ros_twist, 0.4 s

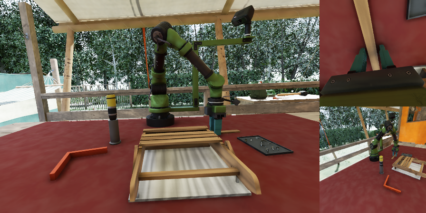R 202 258 13, 0 -1 -100, 99 12 0, 36. Camera 864 39 243, -99 -4 -16, -4 100 -5

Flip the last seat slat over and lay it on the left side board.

twist: {linear: {x: 0.000, y: 0.000, z: 0.000}, angular: {x: 0.00, y: 0.00, z: 0.00}}
gripper: {position: 0.001}
